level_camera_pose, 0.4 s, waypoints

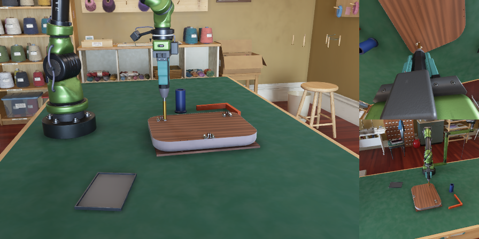R -51 200 1002, 0 100 0, -8 0 -100, 32. Camera 375, 0 32 95, 100 1 0
R487550501500600500492500400032

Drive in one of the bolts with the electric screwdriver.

R487551501500600500492500400001
